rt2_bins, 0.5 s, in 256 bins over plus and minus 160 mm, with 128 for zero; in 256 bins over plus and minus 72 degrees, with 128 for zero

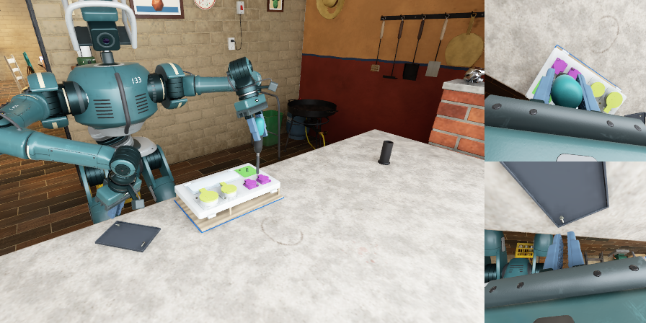R 404 -137 54, -41 -22 -88, 46 -89 0, 9. L 511 313 224, 33 12 -94, 35 -93 0, 34. Base. Camera 1163 -209 530, -74 51 -43, 57 82 -1

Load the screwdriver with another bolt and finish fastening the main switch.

0 128 128 128 128 128 128 232 128 127 115 128 128 128 254 128 128 128
